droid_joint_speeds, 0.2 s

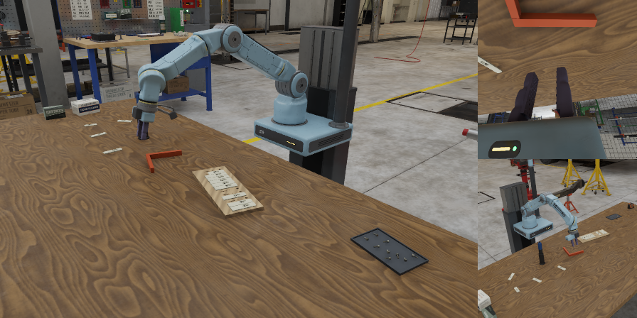R joints 1 54 0 63 -16 56 -11, 765 -20 114, 25 -2 -97, 8 100 0, 28. Torso joints 455. Base. Camera 1269 1116 551, -58 -71 -40, -78 63 0

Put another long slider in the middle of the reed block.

[0.37, 0.14, 0.16, -0.22, 0.06, -0.23, -0.43, 0.61, 0.000, 0.000, 0.000, 0.00]
